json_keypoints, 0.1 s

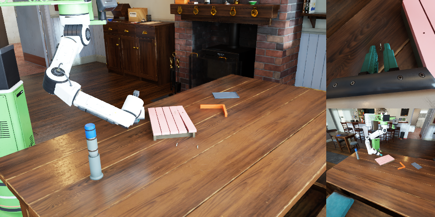R 594 -208 32, -1 79 -61, 100 1 0, 18. Base. Camera 640 -1607 625, 6 93 -36, 100 -8 -3
{"arm": {"points": [595.6, -302.8, 105.7, 575.2, -208.2, 32.2, 613.3, -207.8, 32.1]}, "base": [0.0, 0.0, 0.000]}

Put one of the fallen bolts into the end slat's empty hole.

{"arm": {"points": [594.8, -295.7, 101.4, 577.1, -201.2, 27.9, 609.2, -200.7, 27.8]}, "base": [0.1, 0.0, 0.000]}
